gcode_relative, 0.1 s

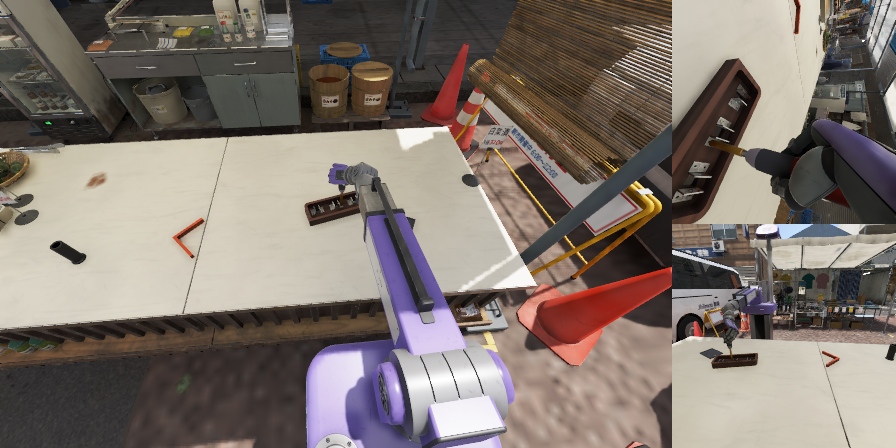R 776 74 916, 65 -28 -71, 29 95 -10, 9, tips 15 35 121, 22 62 123, 4 56 122, -12 55 120, -27 57 107. Base. Head -5 54. Camera 30 165 1653, 58 -5 -81, -9 -100 0

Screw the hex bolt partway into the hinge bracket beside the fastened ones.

G91 G1 X0.0 Y0.0 Z0.0 A0.0 B0.0 C0.0 S0.0
